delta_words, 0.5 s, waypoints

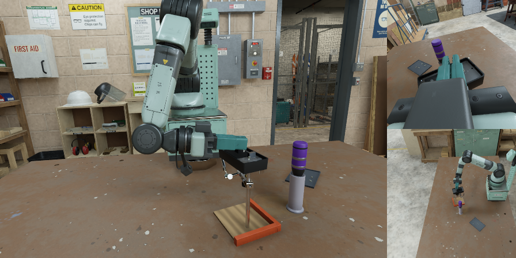R 110 158 482, 100 9 1, 1 1 -100, 6. Camera 391, -1 24 97, 100 4 0

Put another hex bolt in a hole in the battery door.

R down 5 tipaway 0 close 6
